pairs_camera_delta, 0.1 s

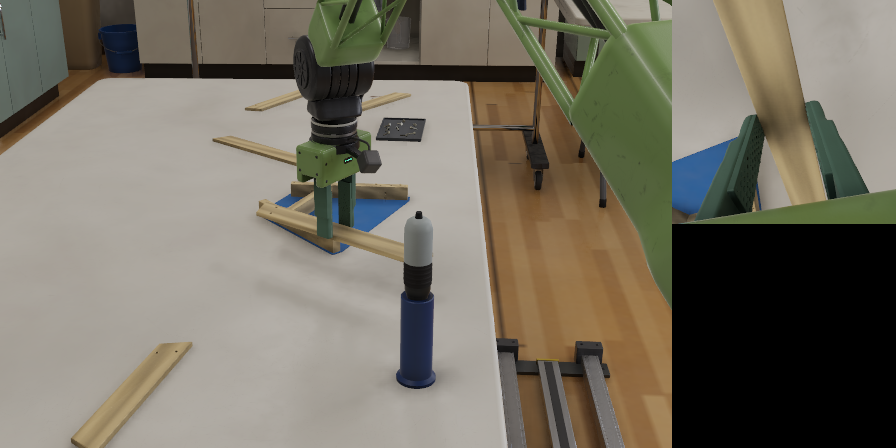R 0 10 1347, 1 92 39, -63 31 -71, 38. Base. Camera 1381, -2 -92 -39

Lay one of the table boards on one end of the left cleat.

position x=+5 y=-11 z=+23 rotation rx=+0.2 ry=+8.7 rz=+3.7 grip=-6 | base forward=+0 left=+0 turn_left=+0.0
